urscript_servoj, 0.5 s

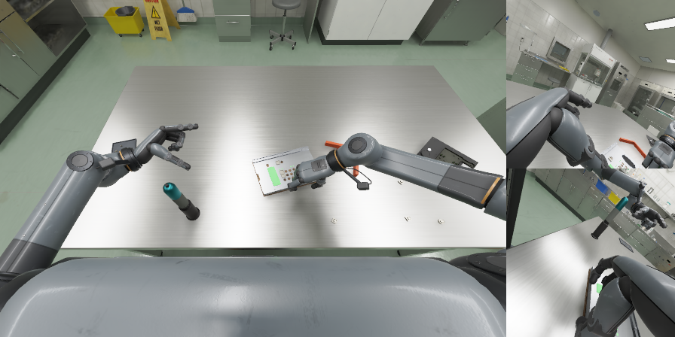R joints 25 75 -58 105 -65 47 94, 386 -169 60, 0 7 -100, -6 100 7, 36, tips 17 8 117, 27 78 111, 6 44 75, -13 40 67. L joints -22 46 6 127 114 -41 -1, 440 178 216, 0 -94 -34, -97 9 -24, 71, tips 17 13 122, 29 -105 124, 6 -43 75, -13 -40 67. Torso joints 671. Base. Head 0 60. Camera 117 -1 649, 50 0 -87, 0 -100 0
servoj([0.4281, 1.3087, -1.0136, 1.8253, -1.1280, 0.8159, 1.6404]) # right
rq_move(160) # right
set_thumb([0.017, 0.008, 0.117]) # right
set_index([0.027, 0.078, 0.111]) # right
set_middle([0.006, 0.044, 0.075]) # right
set_ring([-0.013, 0.040, 0.067]) # right
servoj([-0.3801, 0.8065, 0.1012, 2.2209, 1.9948, -0.7138, -0.0112]) # left
rq_move(67) # left
set_thumb([0.017, 0.013, 0.122]) # left
set_index([0.029, -0.105, 0.124]) # left
set_middle([0.006, -0.043, 0.075]) # left
set_ring([-0.013, -0.040, 0.067]) # left
set_torso([0.671])
set_base([0.000, 0.000, 0.0000])
set_head([-0.0017, 1.0459])

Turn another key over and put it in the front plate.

servoj([0.2315, 1.5125, -0.9768, 1.9637, -1.0691, 0.7004, 1.5403]) # right
rq_move(232) # right
set_thumb([0.017, 0.029, 0.108]) # right
set_index([0.026, 0.064, 0.109]) # right
set_middle([0.006, 0.044, 0.074]) # right
servoj([-0.3796, 0.8071, 0.1005, 2.2208, 1.9937, -0.7128, -0.0102]) # left
set_index([0.029, -0.106, 0.123]) # left
set_base([0.000, 0.000, 0.0002])
set_head([-0.0037, 1.0456])
